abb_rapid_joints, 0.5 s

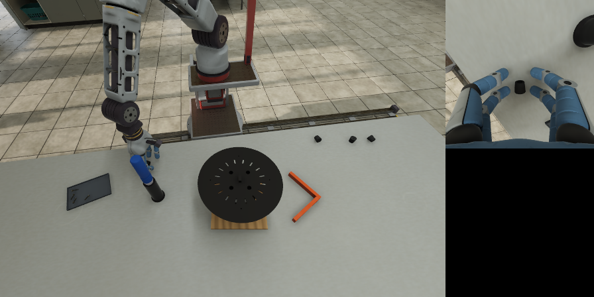R joints 34 43 106 2 32 -16, 752 -299 35, 1 2 -100, 94 -34 0, 36, tips 18 -26 147, 18 26 147, -18 26 146, -18 -26 147. Torso joints 380. Base. Camera 1235 -56 672, -62 6 -78, 13 99 -3
MoveAbsJ [33.6,42.6,105.7,2.4,31.8,-16.1], vmax, fine, tool0;
g_MoveTo 35.8;
Set_thumb [18.3,-26.0,146.8];
Set_index [18.4,25.8,146.6];
Set_middle [-18.4,26.1,146.5];
Set_ring [-18.4,-26.0,146.7];
Set_torso [380.0];
Set_base [0.0,0.0,0.0];

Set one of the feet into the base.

MoveAbsJ [31.6,43.8,106.4,-5.6,29.4,-7.8], vmax, fine, tool0;
g_MoveTo 36.0;
Set_thumb [18.3,-25.5,146.9];
Set_index [18.4,25.6,146.7];
Set_middle [-18.4,26.0,146.5];
Set_ring [-18.4,-26.7,146.9];
